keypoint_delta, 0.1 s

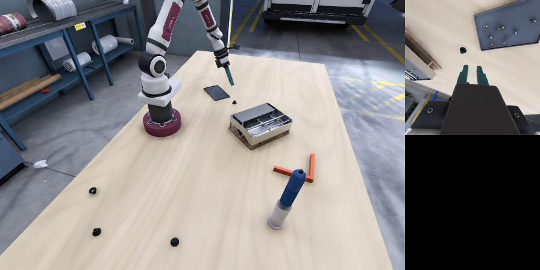R 151 494 975, 39 91 -13, -7 17 98, 20. Camera 591, 0 66 75, 100 0 0

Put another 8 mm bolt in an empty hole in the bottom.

R491506521478513519466508518
